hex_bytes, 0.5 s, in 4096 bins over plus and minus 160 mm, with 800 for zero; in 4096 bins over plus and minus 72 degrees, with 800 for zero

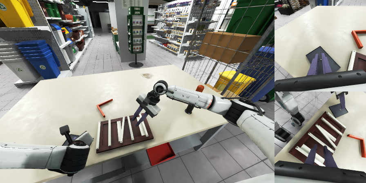R -9 479 323, -47 87 -13, -63 -23 74, 28. L -329 494 216, -58 67 46, 63 1 78, 13. Base. Head -16 38. Camera 540, 0 61 79, 100 0 0

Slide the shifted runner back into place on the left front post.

9298AC8A88D26F7613C738067FE7F8800800800E5A800800800800800
